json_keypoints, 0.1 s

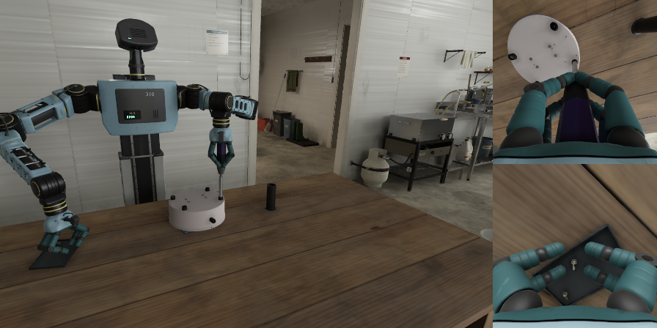R 503 -294 772, 14 12 -98, 63 -78 0, 23, tips 19 -20 109, 19 20 109, -19 20 109, -19 -20 110. L 489 217 1000, 0 -1 -100, 33 94 -1, 0, tips 20 6 128, 19 -7 129, -19 -7 129, -19 10 130. Base. Camera 1443 -146 1320, -86 42 -30, 43 90 2
{"right": {"points": [485.7, -308.6, 889.8, 489.4, -277.1, 772.1, 516.6, -310.9, 771.9], "thumb": [18.6, -19.9, 109.1], "index": [18.6, 19.6, 109.5], "middle": [-18.6, 20.1, 109.3], "ring": [-18.6, -20.4, 109.5]}, "left": {"points": [489.1, 217.9, 1120.3, 492.6, 226.1, 1000.2, 486.0, 207.2, 1000.4], "thumb": [19.9, 6.1, 128.0], "index": [18.6, -6.6, 128.6], "middle": [-18.6, -7.3, 129.3], "ring": [-18.6, 9.8, 129.8]}, "base": [0.0, 0.0, 0.000]}

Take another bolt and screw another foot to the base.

{"right": {"points": [485.5, -308.4, 890.0, 489.3, -277.0, 772.2, 516.5, -310.8, 772.0], "thumb": [18.6, -19.9, 109.0], "index": [18.6, 19.7, 109.4], "middle": [-18.6, 20.2, 109.3], "ring": [-18.6, -20.5, 109.4]}, "left": {"points": [487.9, 217.9, 1120.3, 491.5, 226.1, 1000.2, 484.9, 207.2, 1000.4], "thumb": [18.5, -5.2, 122.2], "index": [18.6, 14.1, 116.6], "middle": [-18.6, 13.6, 117.3], "ring": [-18.6, -13.8, 116.7]}, "base": [-0.1, 0.0, 0.000]}
